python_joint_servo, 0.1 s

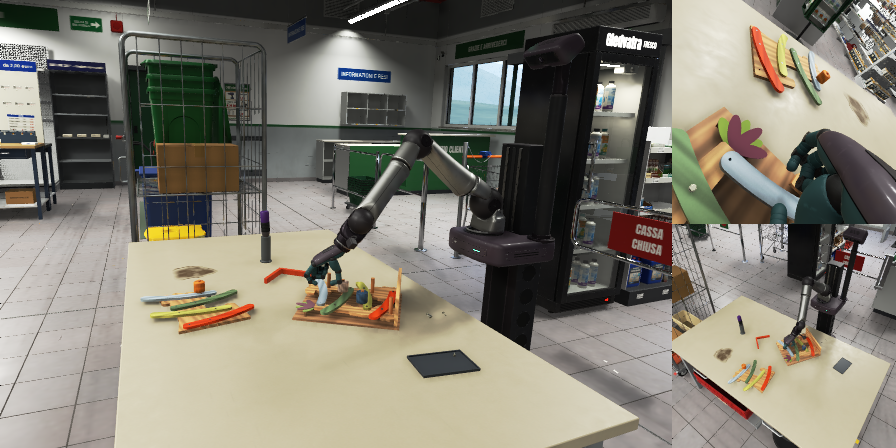R joints 7 54 22 81 106 -36 -96, 690 27 63, -4 -3 -100, 91 -41 -3, 23, tips 16 20 106, 17 73 107, 6 43 74, -10 40 66, -22 39 59. Torso joints 642. Base. Camera 1203 1310 573, -38 -90 -22, -92 39 3
arm.servo_j([0.125, 0.946, 0.388, 1.414, 1.852, -0.621, -1.677])
arm.gripper.move(0.023)
arm.move_thumb(0.016, 0.020, 0.106)
arm.move_index(0.017, 0.073, 0.107)
arm.move_middle(0.006, 0.043, 0.074)
arm.move_ring(-0.010, 0.040, 0.066)
arm.move_little(-0.022, 0.039, 0.059)
torso.move(0.642)
base.move(0.000, 0.000, 0.000)

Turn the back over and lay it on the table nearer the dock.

arm.servo_j([0.133, 0.933, 0.400, 1.417, 1.865, -0.632, -1.694])
arm.move_index(0.016, 0.074, 0.107)
arm.move_little(-0.021, 0.039, 0.059)
